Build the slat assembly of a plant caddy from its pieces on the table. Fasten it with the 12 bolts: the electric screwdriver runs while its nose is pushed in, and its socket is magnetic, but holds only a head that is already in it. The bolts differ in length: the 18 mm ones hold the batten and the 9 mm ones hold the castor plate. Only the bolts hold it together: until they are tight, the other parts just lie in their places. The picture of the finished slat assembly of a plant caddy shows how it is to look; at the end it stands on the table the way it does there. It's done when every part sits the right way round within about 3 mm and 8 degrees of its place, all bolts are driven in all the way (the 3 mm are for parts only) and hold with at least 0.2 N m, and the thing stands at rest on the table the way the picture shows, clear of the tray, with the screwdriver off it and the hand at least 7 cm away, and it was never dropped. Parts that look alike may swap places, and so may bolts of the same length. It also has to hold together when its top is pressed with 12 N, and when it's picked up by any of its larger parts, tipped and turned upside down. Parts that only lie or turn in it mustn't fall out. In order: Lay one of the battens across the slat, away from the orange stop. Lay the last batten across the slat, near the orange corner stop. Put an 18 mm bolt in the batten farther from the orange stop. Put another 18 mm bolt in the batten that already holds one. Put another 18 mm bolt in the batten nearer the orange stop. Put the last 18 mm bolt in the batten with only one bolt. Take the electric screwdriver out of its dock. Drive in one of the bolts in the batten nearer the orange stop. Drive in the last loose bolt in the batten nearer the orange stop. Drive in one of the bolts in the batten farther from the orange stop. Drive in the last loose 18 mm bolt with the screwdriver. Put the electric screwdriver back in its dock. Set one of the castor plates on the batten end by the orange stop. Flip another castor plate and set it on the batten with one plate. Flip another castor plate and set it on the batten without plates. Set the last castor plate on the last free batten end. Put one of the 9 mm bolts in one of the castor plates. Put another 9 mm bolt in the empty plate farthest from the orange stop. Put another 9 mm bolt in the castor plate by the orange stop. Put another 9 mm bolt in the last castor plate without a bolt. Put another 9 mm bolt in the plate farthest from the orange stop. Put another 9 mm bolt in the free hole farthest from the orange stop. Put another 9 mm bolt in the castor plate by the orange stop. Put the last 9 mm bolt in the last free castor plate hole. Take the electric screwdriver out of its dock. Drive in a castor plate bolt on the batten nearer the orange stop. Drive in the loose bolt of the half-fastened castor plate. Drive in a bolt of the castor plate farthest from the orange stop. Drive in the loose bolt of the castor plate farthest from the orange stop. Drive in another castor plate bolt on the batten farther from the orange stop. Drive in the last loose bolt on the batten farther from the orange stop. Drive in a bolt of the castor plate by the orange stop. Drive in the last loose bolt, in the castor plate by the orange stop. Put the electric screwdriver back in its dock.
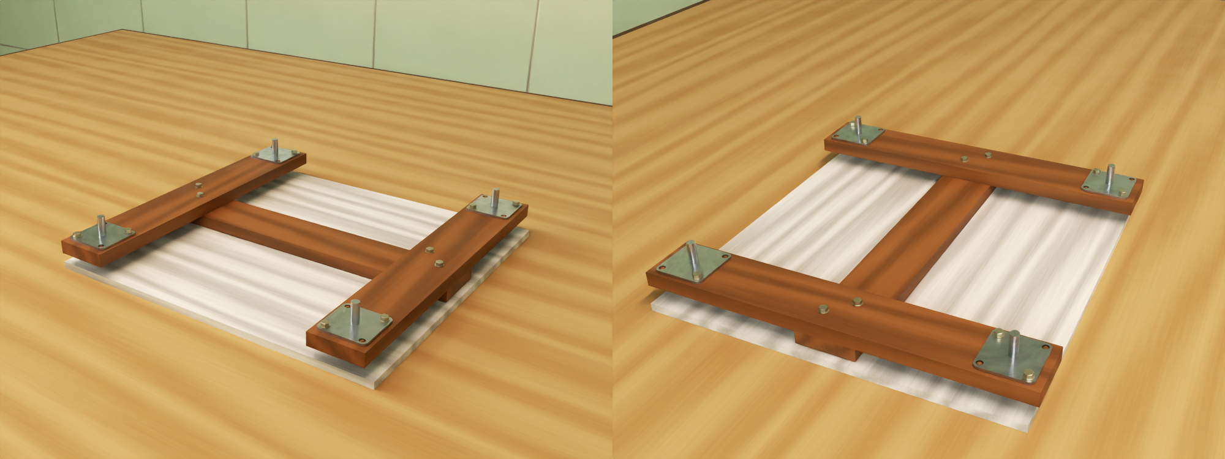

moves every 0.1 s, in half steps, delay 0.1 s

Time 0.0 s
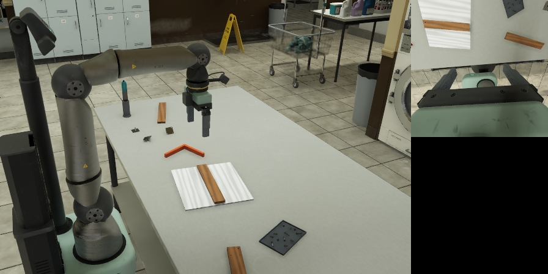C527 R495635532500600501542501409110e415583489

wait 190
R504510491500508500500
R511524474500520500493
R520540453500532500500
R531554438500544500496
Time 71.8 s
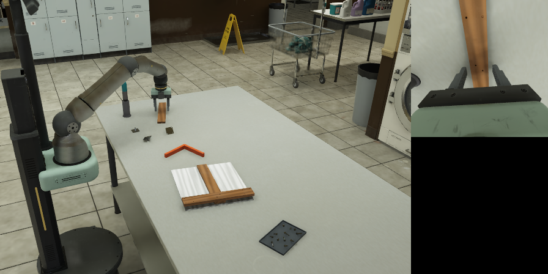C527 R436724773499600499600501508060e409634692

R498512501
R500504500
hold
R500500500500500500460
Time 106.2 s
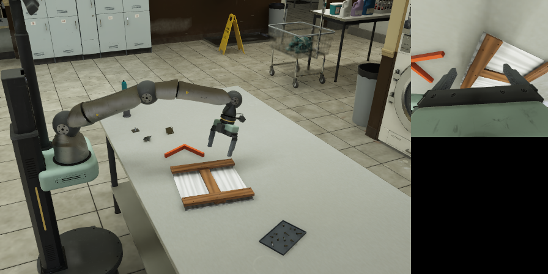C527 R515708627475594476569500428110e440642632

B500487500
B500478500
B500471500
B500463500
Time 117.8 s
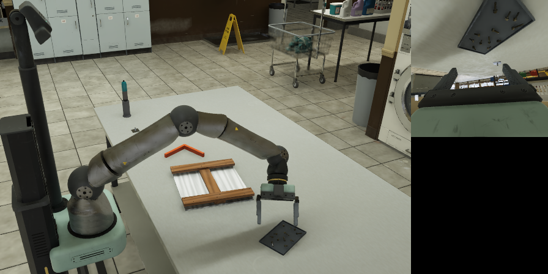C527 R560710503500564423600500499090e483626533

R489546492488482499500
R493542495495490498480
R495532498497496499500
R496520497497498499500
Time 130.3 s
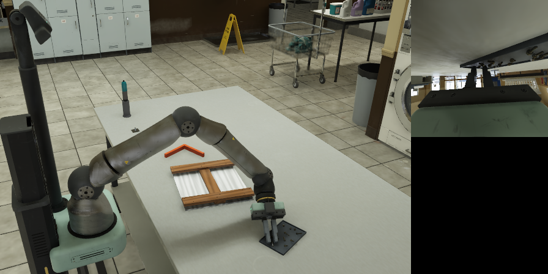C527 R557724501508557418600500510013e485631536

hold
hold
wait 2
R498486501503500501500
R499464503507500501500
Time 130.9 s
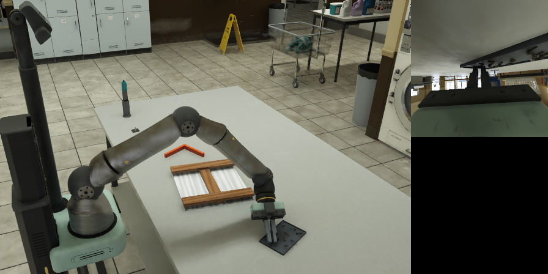C527 R557724501508557418600500510006e485631536

R493438508517500502500
R484422517531498504500
R469430535546496505500
R452456555557494509500
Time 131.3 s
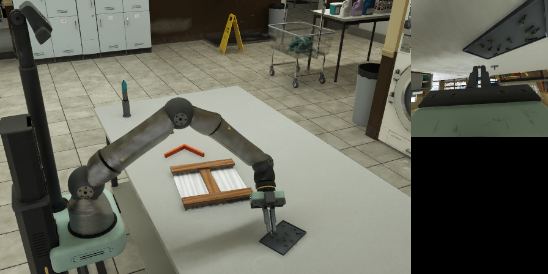C527 R556712503508568427599500510006e478620531

R446478569562494510500
R444492573565496511500
R444498573563496512500
R442498574563494512500
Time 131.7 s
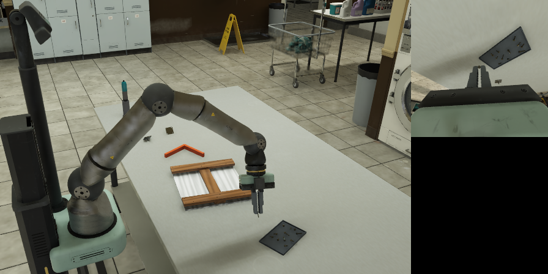C527 R544705517505593464599501515006e465605518

R440498575564494514500
R442500574564494514500
R444500573564494514500
R444502573564494514500
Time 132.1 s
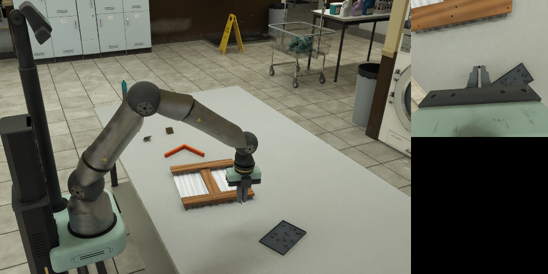C527 R530705535495599516598501521006e457600502

R446504569559496514500
R452504564555496514500e514534425
R460512553548496513500
R469522539538496512500
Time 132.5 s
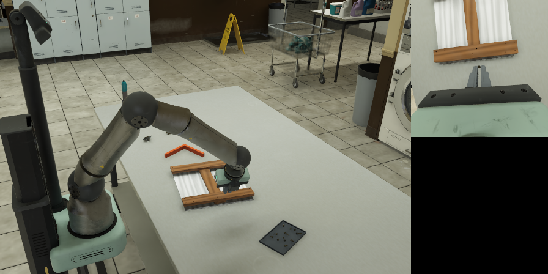C527 R519706550485582555597501525006e459606487

R475532529527496508500
R483538520521498505500
R490534512514500504500
R495524507508500502500
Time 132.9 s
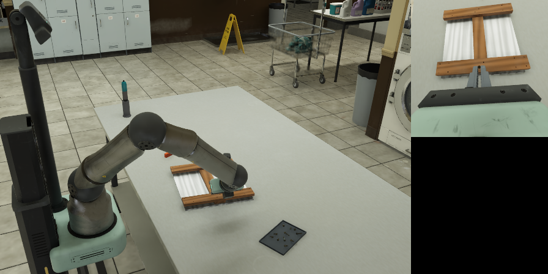C527 R514713555479569569596501527006e465616479

R497514504
R498506501
hold
hold
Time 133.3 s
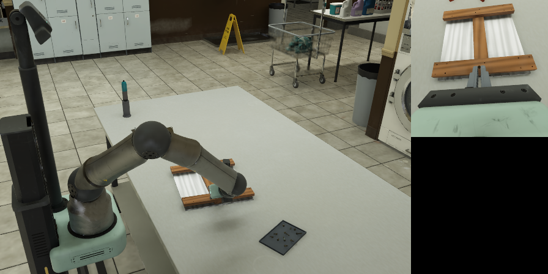C527 R513715556479567571596501527006e467618478

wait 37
R498504501499498503500
R496510502497498504500
R497512504496498502500
R498508501
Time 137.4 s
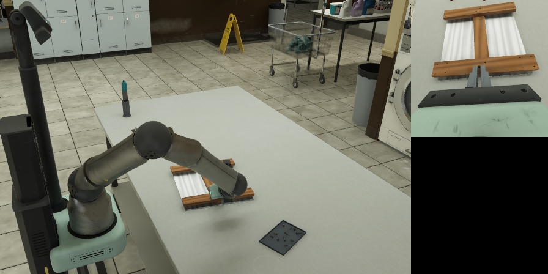C527 R513717556477568570596503528006e468618479

R500504500
R500502500
R500502500
hold
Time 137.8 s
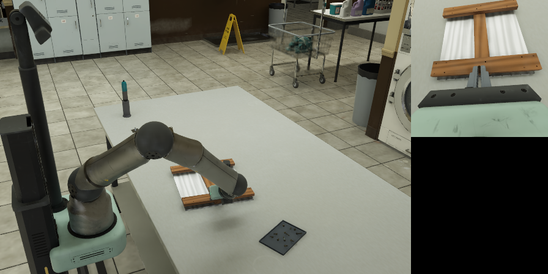C527 R513718557477568569596503528006e468619479

R502502499
R501504497
hold
hold
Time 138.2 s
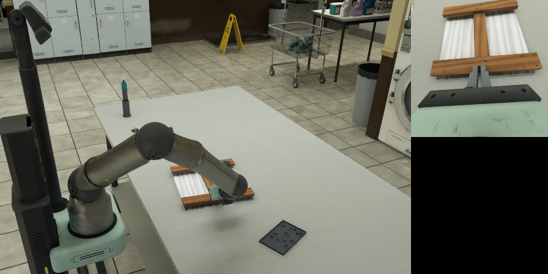C527 R513718556477568569596503528006e468619479

hold
R501500497
hold
R501502497
R501502497492500498500
R500502500481500494500
R500502500474500493500
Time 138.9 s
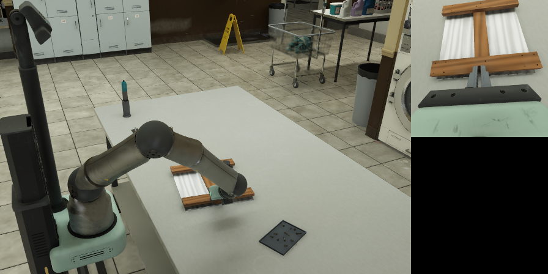C527 R513718556478573565596503528006e467616482

R500504500473500492500
R499504503474500493500
R499502503477500494500
R501502502484500495500
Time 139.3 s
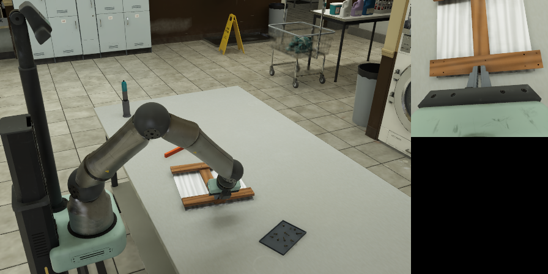C527 R513719557482585550596504527006e465608494

R500502500491500496500
hold
R500500500498500501500
hold
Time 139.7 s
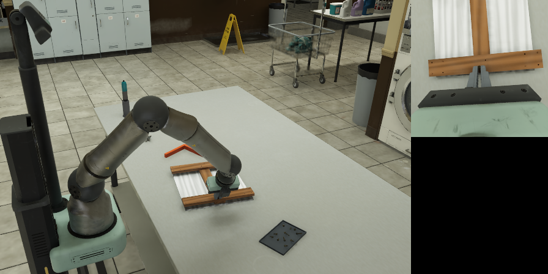C527 R513719557484587546596504527006e464607496

hold
Re503510476
hold
hold
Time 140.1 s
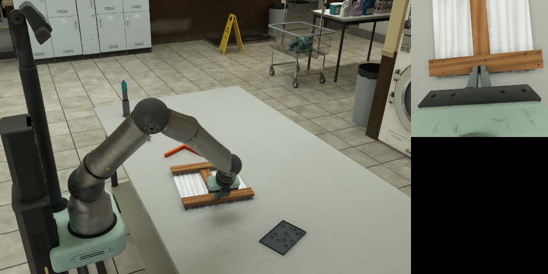C527 R513719557483587546596504527006e464608494

hold
hold
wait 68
R500500500500500500515
R500500500500500500505
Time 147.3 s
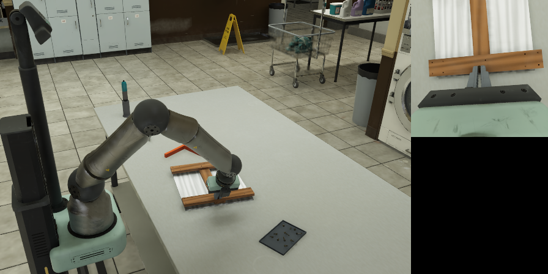C527 R513719557483587546596504527006e465608493

hold
R505482497494498497500
R511458492486494491504
R533450476470488486500
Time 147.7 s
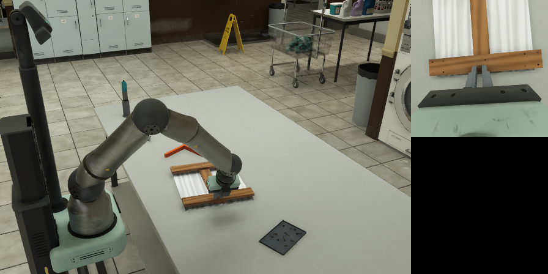C527 R513717557484588544596504528011e463607494

R560458455453482480505
R577470444447478476500
R583484435447478476505
R587494434447480473500
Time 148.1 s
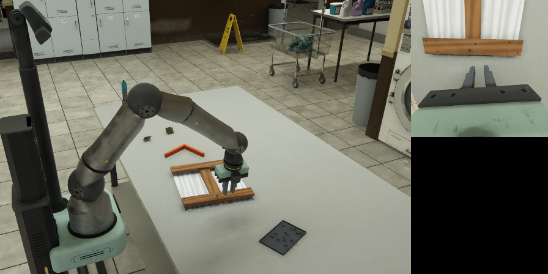C527 R527708546496600509591500541025e460602510

R588496435448480471505
R588496435450480470500
R586496436449480468505
R584496437450480465500
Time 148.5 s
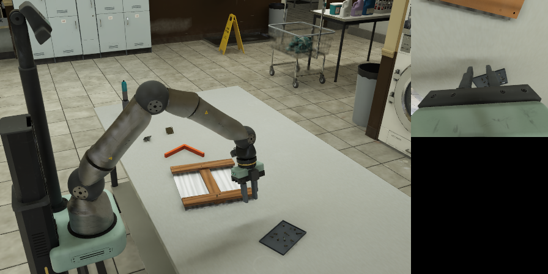C527 R544707533515596476585500553030e463603517

R585496442454480465504
R576504446460482467500
R562516456466484470500
R546528467473486476500
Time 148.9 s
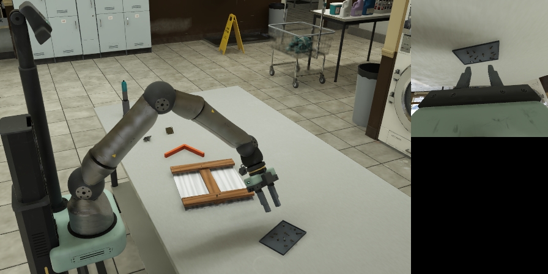C527 R563707519544573449576500565039e469609529

R531538477481490481500e528534528
R520548487486492487500
R513552491491494491504
R509542495494496494500
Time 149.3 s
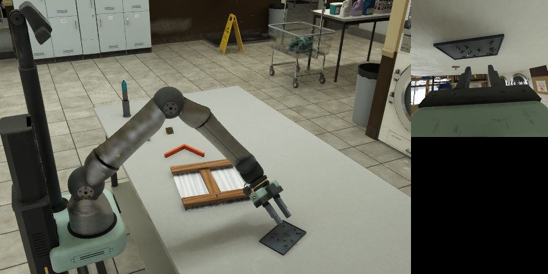C527 R570716515557560443571500571040e475617535

R507528496495498496497
R505514497
R502506499500500500500
hold
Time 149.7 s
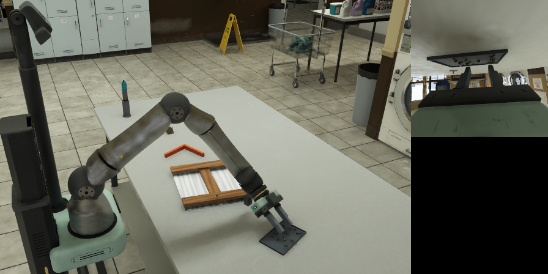C527 R571721514559557443570500572040e477620536

hold
hold
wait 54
R500500500500500500473
hold
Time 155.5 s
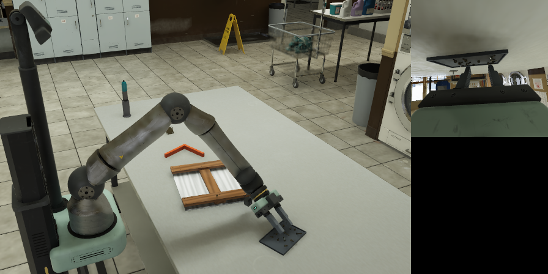C527 R571721514559557443570500572039e477620536

hold
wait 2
R500502500500502500500
R500504500500504500500
R500506500
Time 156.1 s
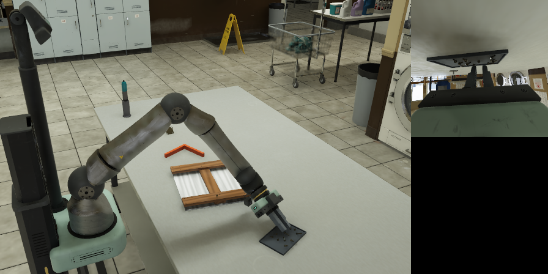C527 R571721514558557442571500571013e478620536

R499508498
R499508498
R500506500
R501506502
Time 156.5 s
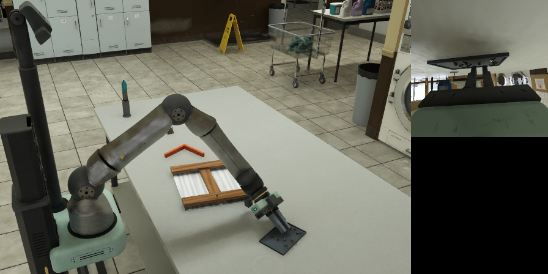C527 R571723514558557442571500570013e478621537

R501506502
R498504501
R499502498
R499502498
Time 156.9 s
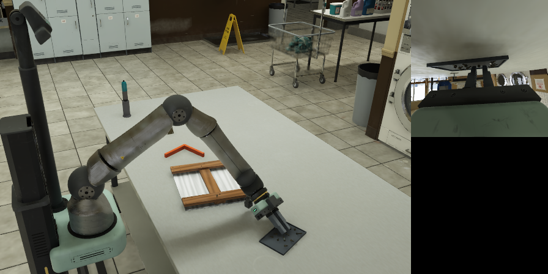C527 R571724514558557442571500570013e478622537

R502504499
hold
R500502500
R499502498
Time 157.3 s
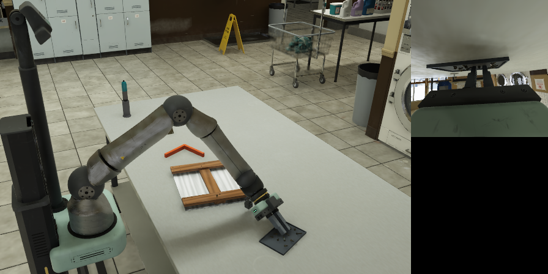C527 R571724514558557442571500570013e479622537

hold
R500500500
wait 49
R502500499500500500487
hold
hold
